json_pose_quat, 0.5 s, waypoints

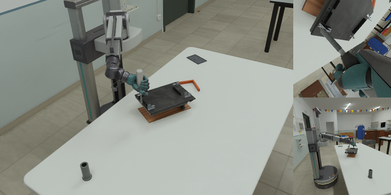R 630 -466 254, 95 -26 -16, 17 89 -41, 0, tips 36 65 102, 19 31 74, 5 29 74, -8 26 69, -21 27 69. Base. Camera 1379 -1503 1103, -49 66 -57, 82 56 -4
{"arm": {"position": [0.630, -0.466, 0.254], "rotation": [0.608, -0.065, 0.760, -0.221], "gripper": 0.000, "thumb": [0.036, 0.065, 0.102], "index": [0.019, 0.031, 0.074], "middle": [0.005, 0.029, 0.074], "ring": [-0.008, 0.026, 0.069], "little": [-0.021, 0.027, 0.069]}, "base": [0.000, 0.000, 0.000]}

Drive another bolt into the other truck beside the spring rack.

{"arm": {"position": [0.641, -0.459, 0.253], "rotation": [0.605, -0.065, 0.762, -0.220], "thumb": [0.034, 0.071, 0.098], "index": [0.019, 0.030, 0.064], "middle": [0.005, 0.028, 0.072], "ring": [-0.008, 0.029, 0.052], "little": [-0.017, 0.028, 0.054]}}
